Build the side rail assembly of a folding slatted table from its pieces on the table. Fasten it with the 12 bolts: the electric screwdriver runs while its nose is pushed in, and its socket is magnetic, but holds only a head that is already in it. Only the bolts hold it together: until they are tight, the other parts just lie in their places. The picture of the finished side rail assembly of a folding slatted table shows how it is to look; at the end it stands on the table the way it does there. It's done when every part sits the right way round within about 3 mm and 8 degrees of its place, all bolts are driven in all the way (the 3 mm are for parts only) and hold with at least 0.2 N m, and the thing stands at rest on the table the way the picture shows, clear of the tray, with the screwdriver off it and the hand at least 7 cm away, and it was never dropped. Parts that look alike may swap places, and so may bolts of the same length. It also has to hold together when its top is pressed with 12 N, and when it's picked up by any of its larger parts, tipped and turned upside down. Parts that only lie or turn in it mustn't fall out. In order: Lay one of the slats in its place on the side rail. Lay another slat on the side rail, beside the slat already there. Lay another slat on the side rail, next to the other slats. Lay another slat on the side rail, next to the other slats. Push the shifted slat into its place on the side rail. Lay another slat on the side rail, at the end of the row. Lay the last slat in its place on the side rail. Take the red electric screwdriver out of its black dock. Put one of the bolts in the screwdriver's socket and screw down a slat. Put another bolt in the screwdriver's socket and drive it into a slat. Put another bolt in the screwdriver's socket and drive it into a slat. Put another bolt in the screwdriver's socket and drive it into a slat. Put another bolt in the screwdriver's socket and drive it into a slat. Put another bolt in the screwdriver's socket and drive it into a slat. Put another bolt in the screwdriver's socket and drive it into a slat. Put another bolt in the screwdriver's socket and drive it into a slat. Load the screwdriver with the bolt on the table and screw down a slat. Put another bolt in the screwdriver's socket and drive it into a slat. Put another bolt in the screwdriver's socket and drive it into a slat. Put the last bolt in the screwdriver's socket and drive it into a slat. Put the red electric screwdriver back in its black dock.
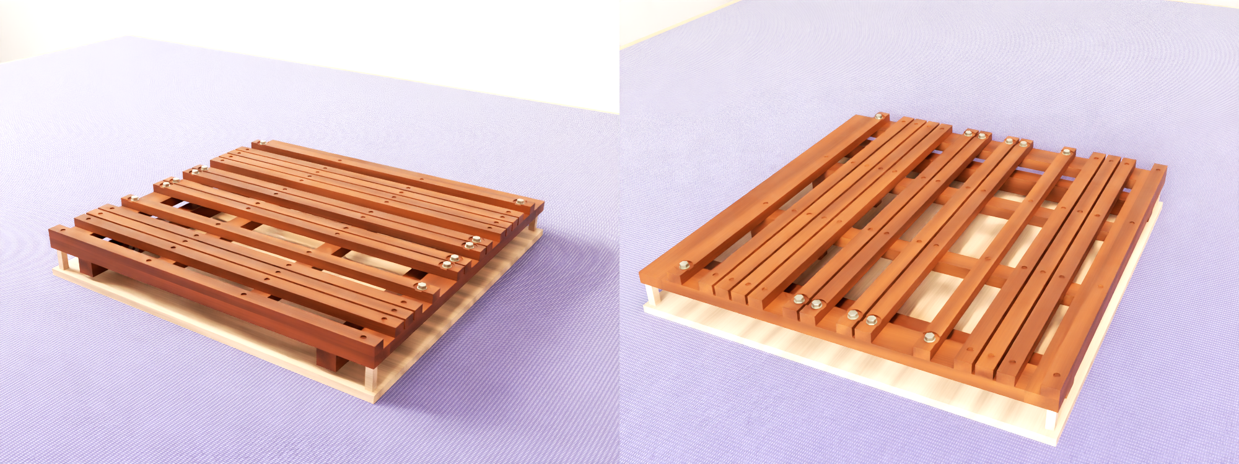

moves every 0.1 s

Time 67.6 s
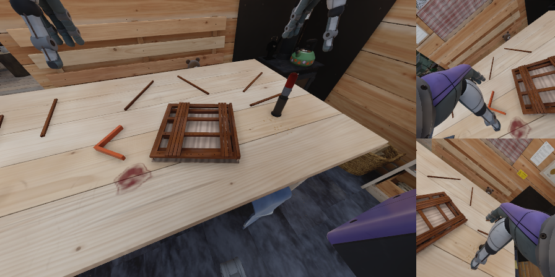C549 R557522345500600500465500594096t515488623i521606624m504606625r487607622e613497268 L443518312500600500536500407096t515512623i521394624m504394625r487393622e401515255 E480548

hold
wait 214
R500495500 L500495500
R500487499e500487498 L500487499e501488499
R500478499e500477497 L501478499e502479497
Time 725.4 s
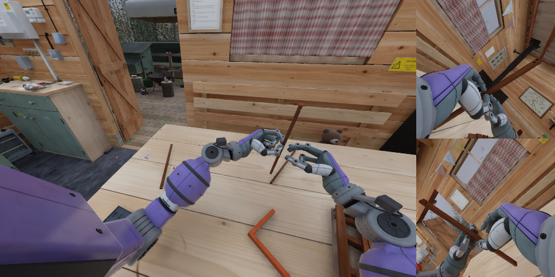C535 R565570329416501554552474581024t515527624i524566625m506566625r490540566e574600216 L559564331587497451453526415000t519464606i519443607m506455563r490457556e456602287 E534535

hold
hold
hold
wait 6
R499500501
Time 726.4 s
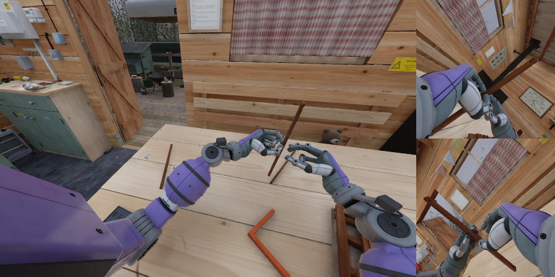C535 R565570329416501554552474581024t515527624i524566625m506566625r490540566e574600216 L559564331587497451453526415000t519464606i518443607m506455563r490457556e456602287 E534535

R494502503501498502500
R490502506502496503500 Lt500492496
R489502507502496502500
R491500506
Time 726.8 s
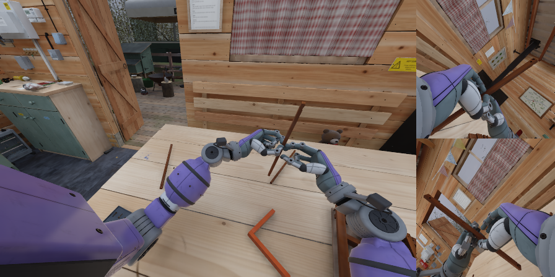C535 R561570331414498551549474583024t515527624i524566625m506566625r490540566e571600219 L559564331587497451453526415000t519464606i518443607m506455563r490457556e456602287 E534535

R492500504e501499503
R494500503
hold
R499500501
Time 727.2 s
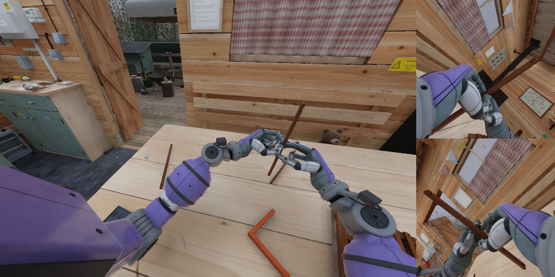C535 R559570333414498550549474583024t515527624i524566625m506566625r490540566e571600219 L559564331587497451453526415000t519464606i518443607m506455563r490457556e456602287 E534535

Rt500501500i500499500
Rt500502500i499500500
Rt500506499i499498500m500498500r500500499
Rt501510498i499496499m500496499r500500497
Rt501510498i500495499m500495499
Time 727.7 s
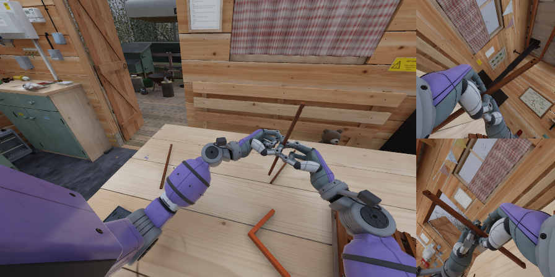C535 R559570333414498550549474583015t515534623i523563625m506564624r490540564e571600220 L559564331587497451453526415000t519464606i518442607m506455563r490457556e456602287 E534535

Rt501508498i500496499r500500497
Rr500500497
Ri500498500m500499500 Lt501493496
Rt500504499m500498500r500500497
Rt500505499i500497500r500500497
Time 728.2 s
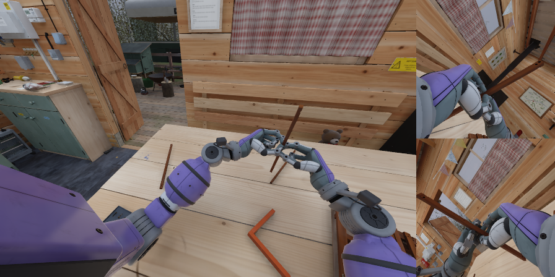C535 R559570333414498550549474583009t515537623i523560625m507561624r490540560e571600219 L559564331587497451453526415000t518464606i518442608m506455563r490457556e456602287 E534535

Rm500497499
Rt501507498i500497499r500501498
Ri499496499r500501498
hold
Rr500501499
Ri500497499 Lt501493497
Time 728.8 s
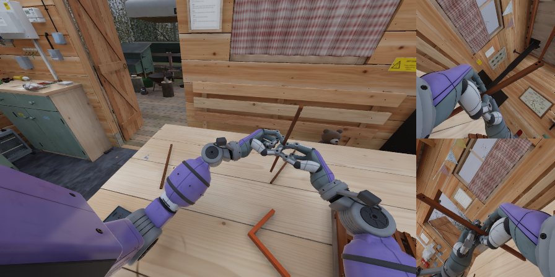C535 R559570333414498550549474583008t515537623i523559625m507560624r490542556e571600219 L559564331587497451453526415000t518464606i518442608m506455563r490457556e456602287 E534535

Rr500502499
hold
hold
Rt502507498
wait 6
Rm499498500
hold
Rt502508498i499496499
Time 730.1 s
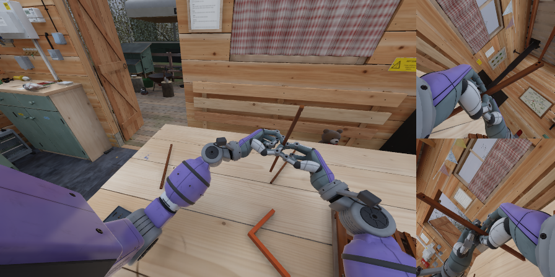C535 R559570333414498550549474583008t515537623i524559625m506560624r490543556e571600219 L559564331587497451453526415000t518464606i518442608m506455563r490457556e456602287 E534535

Rm500497499
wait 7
Rt501509497
hold
Lt501495498i501505497
Lt500499499i500502499
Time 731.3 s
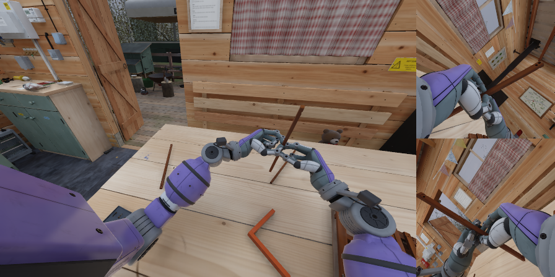C535 R559570333414498550549474583007t515537623i523559625m506560624r490543556e571600219 L559564331587497451453526415000t518464606i518442608m506455563r490457556e456602287 E534535

Lt500501500i500499500
Lt500502500i500498500
Ri499495498
hold
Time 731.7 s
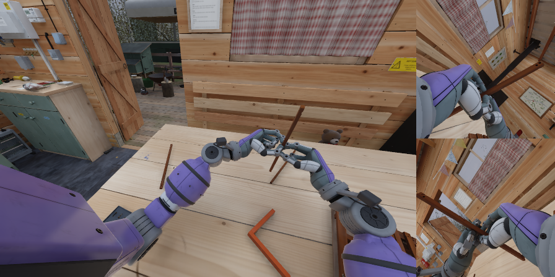C535 R559570333414498550549474583007t515537623i523559625m506560625r490543556e571600220 L559564331587497451453526415003t518466606i518440608m506455563r490457556e456602287 E534535

Lt500503500i499498500
Lt500504500i499495500m500501504r500501504
Ri500495499 Lm500501507r500501505
Lt500503500m500502507r500501506
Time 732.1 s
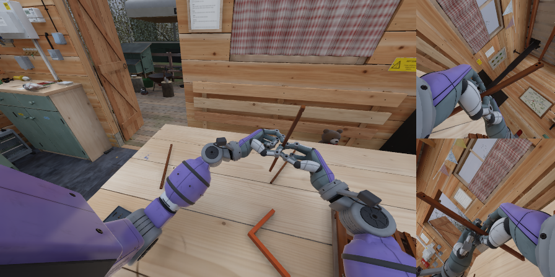C535 R559570333414498550549474583007t515537623i523559625m506560625r490543556e571600220 L559564331587497451453526415008t518469606i518436608m506456567r490458559e456602287 E534535

Lt500503500i500498500m500500506r500501505
Li500498500m500500504r500501505
Lm500499503r500501504
hold
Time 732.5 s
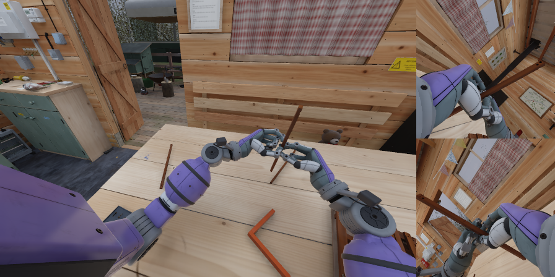C535 R559570333414498550549474583007t515537623i524559625m506560625r490543556e571600220 L559564331587497451453526415011t518472606i518434608m506457573r490459565e456602287 E534535

L498500501t499501500m500500501
Rt502508497 L492501504m500500501
L486501508
Rt502508498 L481501511
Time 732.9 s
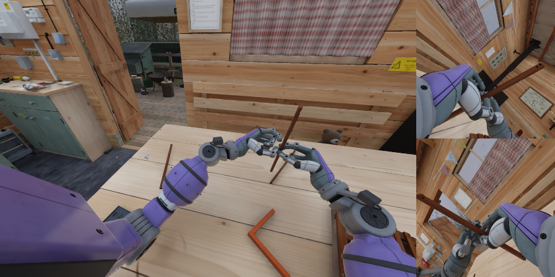C535 R559570333414498550549474583007t516537623i524559625m506560625r490543556e571600220 L555564333587497451453526415012t517473606i518433608m506457574r490460566e454602287 E534535

L478500513501500501500
L473500513504499503500
L467501511509499506500
L460503507516499512500
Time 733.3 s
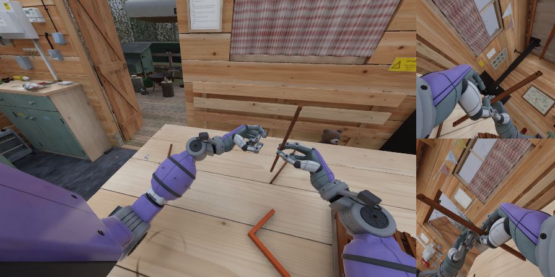C535 R559570333414498550549474583007t516537624i524559625m506560625r490543556e571600219 L544565338588504452453529416013t517473606i518433608m506456574r490460566e446600289 E534535

L454502504522499517500
L451502502525500520500
L452502501526501520500
R500500500 L450503502526501521500
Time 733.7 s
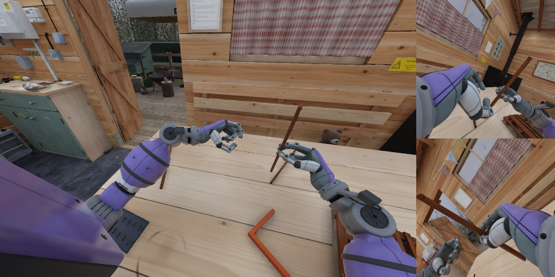C535 R559570333414498550549474583007t516537624i524559625m506560625r490543556e571600220 L524567339582542461444542428013t517473606i518433608m506456574r490460566e427591292 E534535

L450504502526502521500
L453504502525504521500
L457504502522504520500
L465503501517503516500
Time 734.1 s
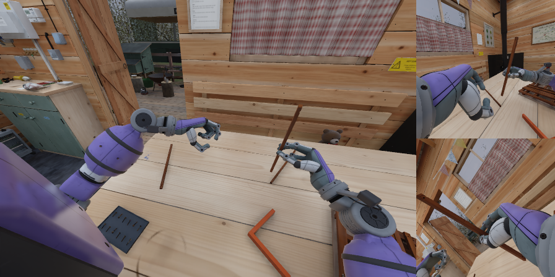C535 R559570333414498550549474583007t516537624i524559625m506560625r490543556e571600220 L503570341563575480429545446013t517473606i518433608m506456574r490460566e411580291 E534535

L476503501511502511500
L488502501505502505500
L496501501502501502500
L500500500
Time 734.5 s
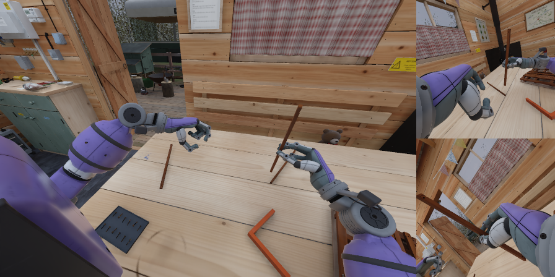C535 R559570333414498550549474583007t516537624i524559625m506560625r490543556e571600220 L496571341554583487423543453013t517473606i518433608m506456574r490460566e407577290 E534535

hold
Ri499494498
hold
hold
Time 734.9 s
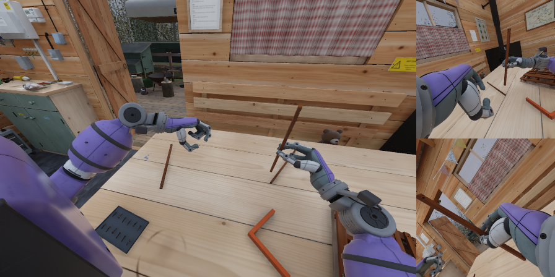C535 R559570333414498550549474583007t516537624i524559625m506560625r490543556e571600220 L496571341554583487423543453013t517473606i518433608m506456574r490460566e407577290 E534535

hold
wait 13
Rm500497500
hold
Rm500497499
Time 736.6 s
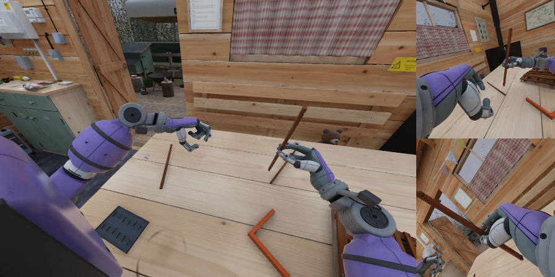C535 R559570333414498550549474583007t516537624i524559625m506560626r490543556e571600220 L496571341554583487423543453013t517473606i518433608m506456574r490460566e407577290 E534535

hold
hold
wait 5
E497501
E481503
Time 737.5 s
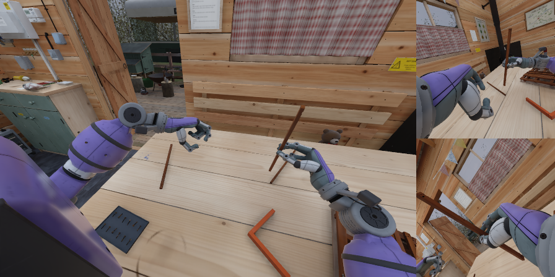C535 R559570333414498550549474583007t516537624i524559625m506560625r490543556e571600220 L496571341554583487423543453013t517473606i518433608m506456574r490460566e407577290 E534535

E453507
E419512
E388516
E364519
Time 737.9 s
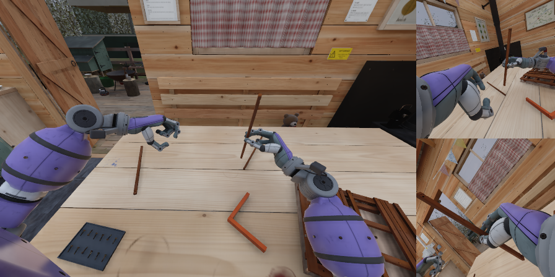C537 R534568345405498532531474591007t516537624i524559625m506560625r490543556e569598237 L471569341556583499434543438013t517473606i518433608m506456574r490460566e394575272 E518537

E351521
E349522
E357521
E378518
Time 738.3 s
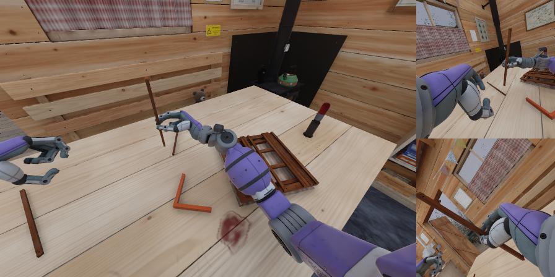C542 R465568344405498470472474592007t516537624i524559625m506560625r490543556e557598277 L417569304546583532483543411013t517473606i518433608m506456574r490460566e395575203 E482542

E407513
E443508
hold
hold
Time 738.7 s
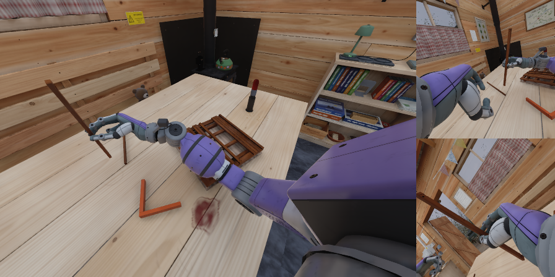C545 R417567325422498438440474576007t516537624i524559625m506560625r490543556e527597295 L387568270531583546516543411013t517473606i518433608m506456574r490460566e402574168 E464545

hold
hold
hold
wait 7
R503501501499500498500
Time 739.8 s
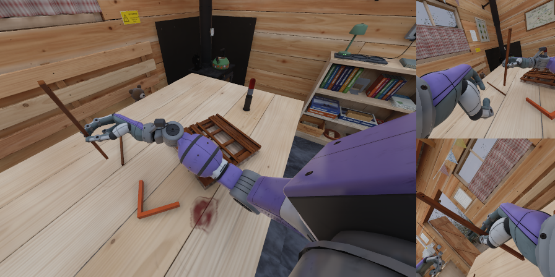C545 R415567323423498436439474574007t516537624i524559625m506560625r490543556e526597296 L386568267530583547518543412013t517473606i518433608m506456574r490460566e404574166 E463545

R507502503498500496500
R512502505497500493500e519493514
R515503507497500491500
R517503508497500490500
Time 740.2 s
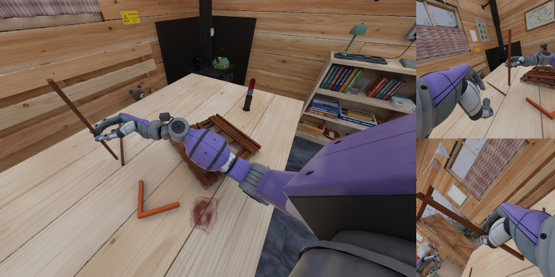C545 R420568325423504436437484576007t516537624i524559625m506560625r490543556e533594301 L386568267530583547518543412013t517473606i518433608m506456574r490460566e404574166 E463545

R518504509496500489500
R519504509496501488500
R519504509496501488500
R520504509496502487500
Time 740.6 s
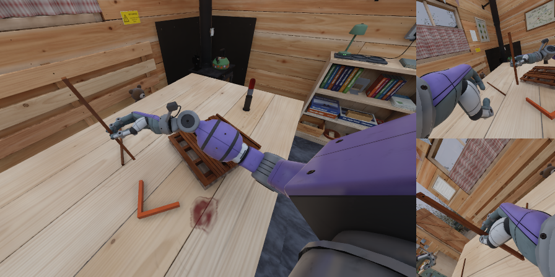C545 R428570329424513437436500577007t516537624i524559625m506560625r490543556e543590307 L386568267531583547518543412013t517473606i518433608m506456574r490460566e404574166 E463545

R521505510495502486500
R522505510495502486500
R524506511495503485500
R526506512495504484500
